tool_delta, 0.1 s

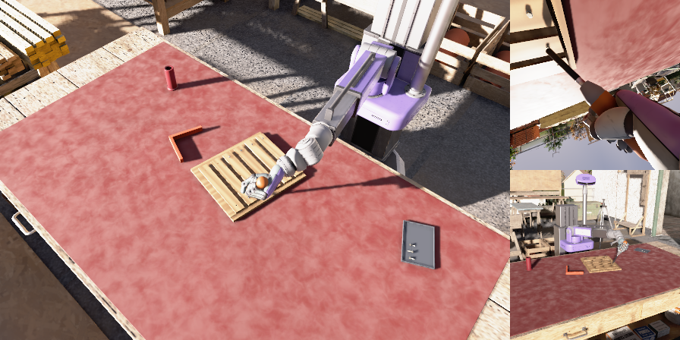R -53 924 699, -99 -10 1, -7 62 -78, 0, tips 36 66 101, 19 31 73, 6 29 74, -8 26 68, -20 27 68. Base. Camera 1092, 0 77 63, 100 0 0

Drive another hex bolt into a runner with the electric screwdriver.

R485497485499503500500t499503499i500499490m499500497r499502484l502501485 B500500500
